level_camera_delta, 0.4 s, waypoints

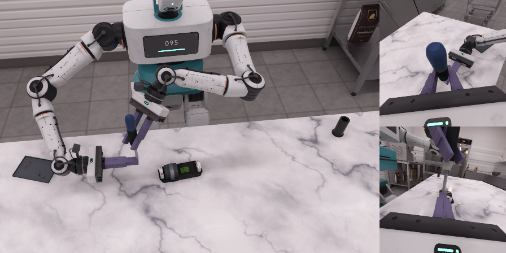R -195 986 689, 99 7 15, 15 0 -99, 0. L -196 871 680, -46 70 -54, -75 1 66, 30. Base. Camera 1821, 0 76 66, 100 0 0

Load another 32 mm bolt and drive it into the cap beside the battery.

R500497500500500499500 L499497500501501500470 B500500500
